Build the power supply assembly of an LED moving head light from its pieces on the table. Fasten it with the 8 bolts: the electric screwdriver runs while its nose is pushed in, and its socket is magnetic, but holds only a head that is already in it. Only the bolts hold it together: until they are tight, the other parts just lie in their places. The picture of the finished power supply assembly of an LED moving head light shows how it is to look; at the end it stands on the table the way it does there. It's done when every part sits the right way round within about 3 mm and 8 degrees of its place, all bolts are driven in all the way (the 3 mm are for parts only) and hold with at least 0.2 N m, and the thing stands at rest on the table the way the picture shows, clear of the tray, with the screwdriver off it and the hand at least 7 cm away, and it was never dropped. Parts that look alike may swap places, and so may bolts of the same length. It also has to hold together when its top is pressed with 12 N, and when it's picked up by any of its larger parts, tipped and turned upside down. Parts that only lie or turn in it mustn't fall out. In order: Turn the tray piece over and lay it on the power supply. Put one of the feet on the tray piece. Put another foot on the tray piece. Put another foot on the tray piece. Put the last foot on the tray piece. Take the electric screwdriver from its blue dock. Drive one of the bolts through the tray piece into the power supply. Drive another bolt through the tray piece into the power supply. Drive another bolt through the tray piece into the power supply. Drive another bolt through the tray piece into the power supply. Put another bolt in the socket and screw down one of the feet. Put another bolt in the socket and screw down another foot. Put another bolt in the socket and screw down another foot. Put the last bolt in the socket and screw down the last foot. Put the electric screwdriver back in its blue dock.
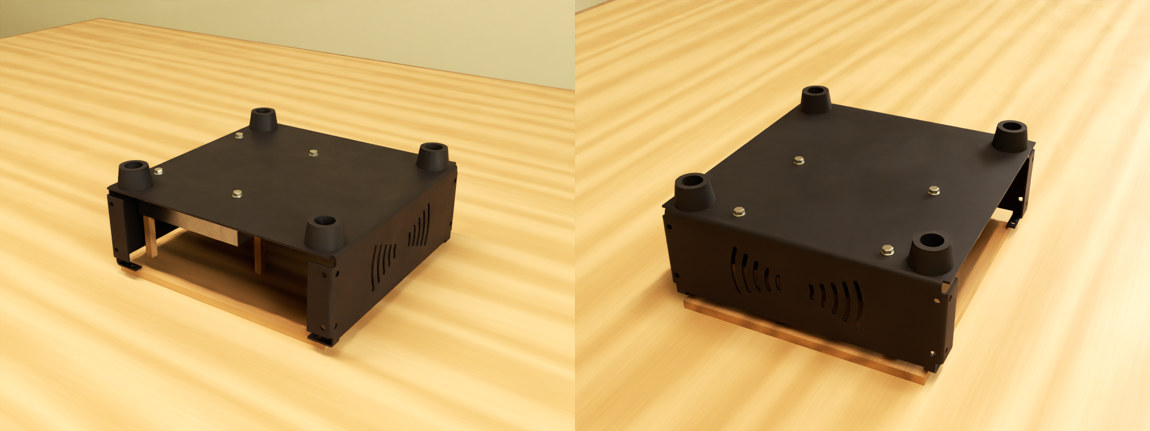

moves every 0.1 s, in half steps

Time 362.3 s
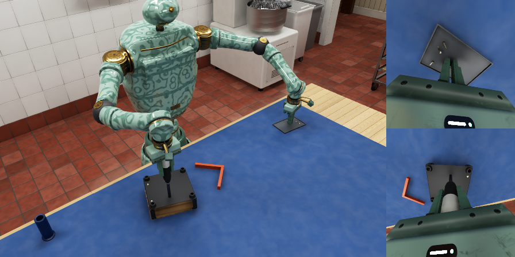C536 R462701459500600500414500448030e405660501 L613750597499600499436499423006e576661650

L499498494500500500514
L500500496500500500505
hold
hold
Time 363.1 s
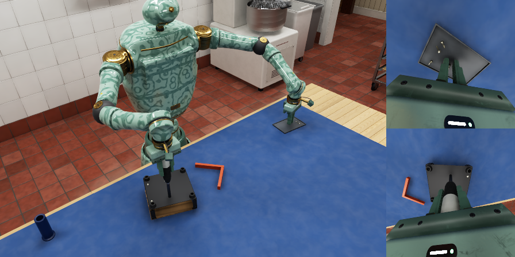C536 R462701459500600500414500448030e405660501 L612749597499600499436499423011e576661650

L496480504
L491476507
L487476511
L487480511
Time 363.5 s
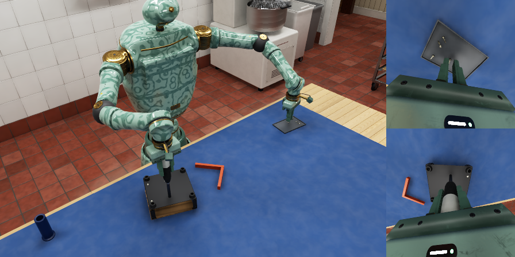C536 R462701459500600500414500448030e405660501 L611744598500600499436499423011e577658654

L489486509
L491490505
L494494501
hold
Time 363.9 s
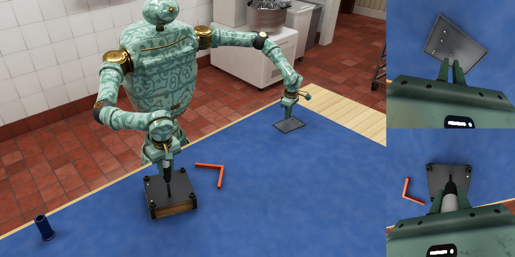C536 R462701459500600500414500448030e405660501 L609742599499600499436499423011e577657657

L500498500
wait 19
L498502500
L498504500
L498510500
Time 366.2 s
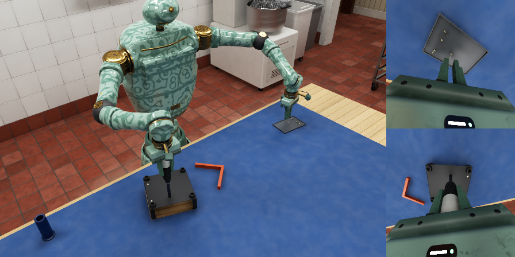C536 R462701459500600500414500448030e405660501 L609742600499600499436499423011e577657657

L500516502
L500524502e501504490
L498530500
L498528500
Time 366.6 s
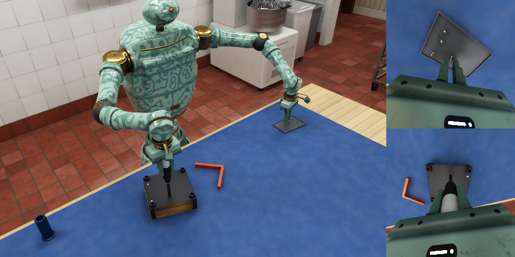C536 R462701459500600500414500448030e405660501 L609747600499600499436499423011e577658655

L500520502
L500510500
hold
hold
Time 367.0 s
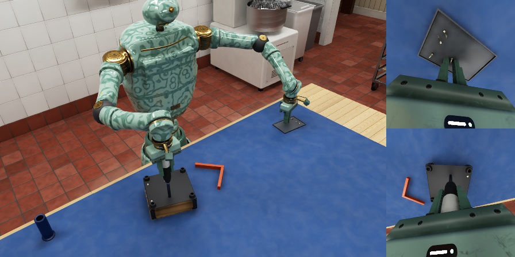C536 R462701459500600500414500448030e405660501 L609750600499600499436499423011e576660655

L500502500500500500489
hold
L498502498
hold
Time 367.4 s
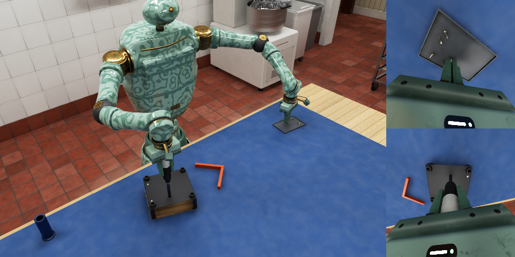C536 R462701459500600500414500448030e405660501 L609750600499600499436499423002e576660655

hold
hold
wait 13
L498500498
R498502500 L498492498
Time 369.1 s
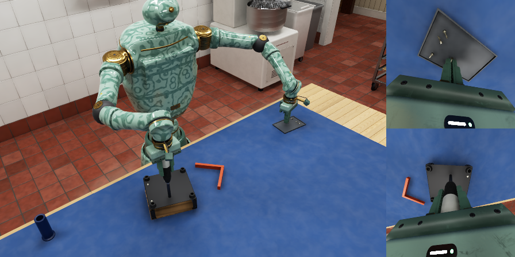C536 R462701459500600500414500448030e405660501 L609750600499600499436499423002e576660655

R498490500 L498480498
R500472504500498500500 L494462497498500500500
R505456511500496500500 L485446490494502497500
R521440532500488500500 L460444476486506495500
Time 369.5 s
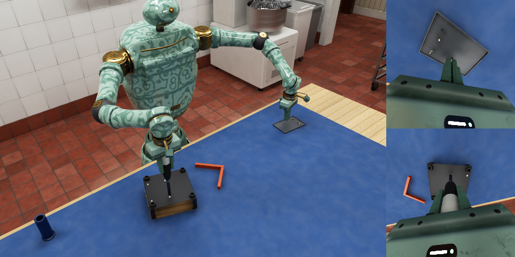C536 R463696459500600500415500447030e405657500 L607743599500600498435498424002e577656658

R537446554500480500500 L436452459477508492500
R549462570500472500500 L419466445469512487500
R554476580500466500500 L412476440463514484500
R558484582500462500500 L410484438462514482500
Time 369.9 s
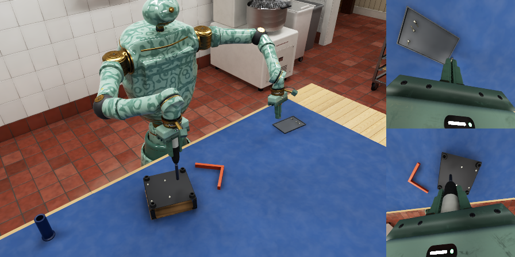C536 R472688473500600499427500432030e408653500 L591735588509597477429490431002e575654667

R557486584500460500500 L410484436458516477500e494504517
R557486584502456500500 L408482436454516475500
R555486584502454498500 L406480438455516473500
R557486586500452498500 L404482438455516471500
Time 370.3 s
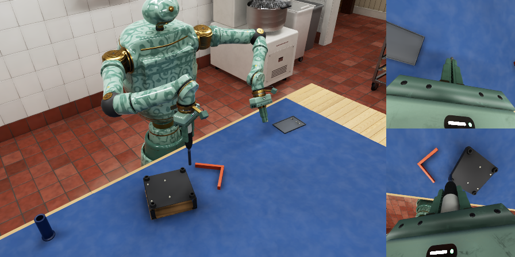C536 R484685491500600500452500412030e416652501 L572731575521582448419485443002e574657669

R557484584500452500500 L406480436453516471500
R555484584500454500500e555484512 L408478438453514469500
R555486584500454500500 L408476440455510467500
R555486584500454500500 L408474440457508467500e482582438
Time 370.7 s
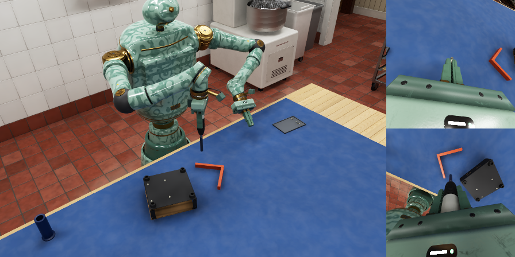C536 R497683509500600499485499401030e428650504 L553727562531555422411488456002e573671662

R558486582502456500500 L408472442459508470500
R558486582502458500500e565484529 L407476446465506472500
R557484584500460498500 L411480448470504475500
R556484582500464498500 L424484456476502479500
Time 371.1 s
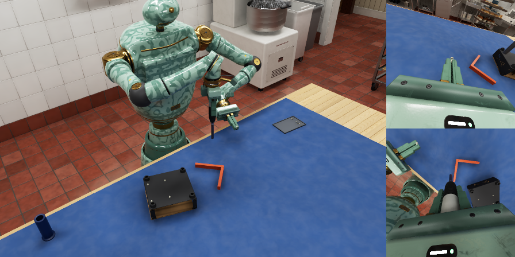C536 R509680526500600500517500401030e442647510 L534721550535527410407496463002e566688647

R552484576500470498500 L437486465481502486500
R543488565500478500500 L456490477489500491500e472526465
R533490554500484500500 L473494487494500495500
R520494536500490498500 L486498495
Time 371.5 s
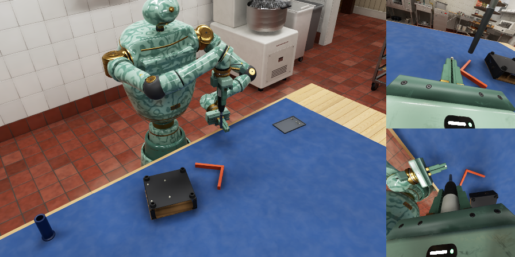C536 R519678541500600500534500406030e453645519 L524719544536515408407499463002e559695639

R512496521500496498500
R505496509
R502498502
hold
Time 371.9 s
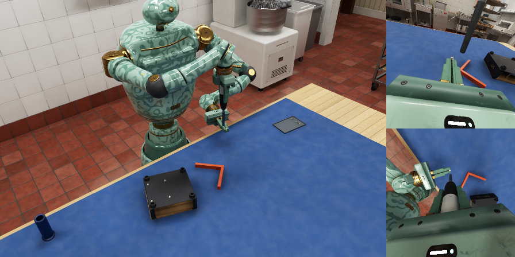C536 R521678543500600500536500407030e455645520 L523719544536515408407499463002e559696639

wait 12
R502498502
R504498502
R510502505
R515506508
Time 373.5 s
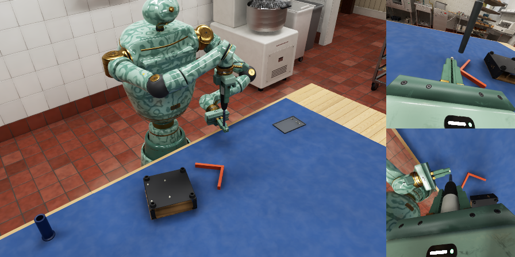C536 R522678544500600500536500407030e456645521 L523719544536515408407499463002e559696639

R515510508
R512510505
R504508504
R500502502
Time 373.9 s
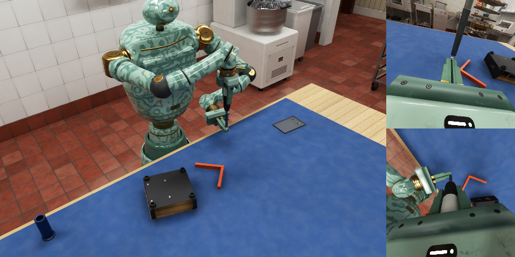C536 R524681545500600500536500407030e458647523 L523719544536515408407499463002e559696639

hold
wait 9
R500500500
R500502500
R500504502
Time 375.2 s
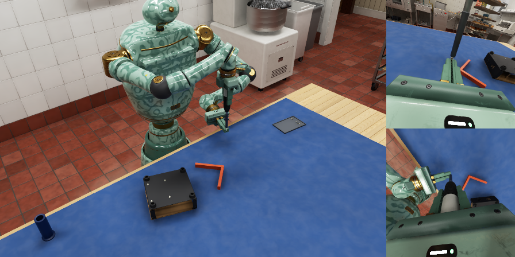C536 R524681545500600500536500407030e458648523 L523719544536515408407499463002e559696639

R498506502
R498508502
R500508500
R500510500
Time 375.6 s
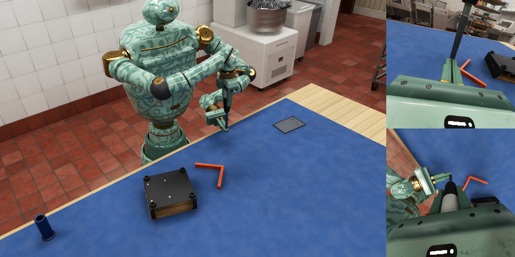C536 R524683545500600500536500407030e458649523 L523720544536516408407499463002e559696639

R500512502
R498510502
hold
R498500502
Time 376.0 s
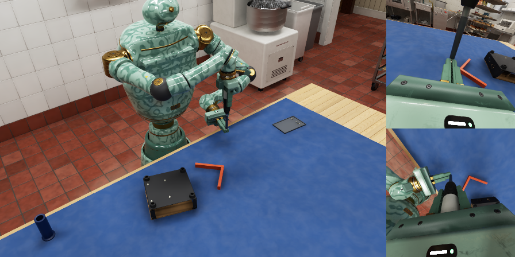C536 R524684545501600500536499407030e458650523 L523720544536516408407499463001e559696639

R498496502
R498496502
hold
hold
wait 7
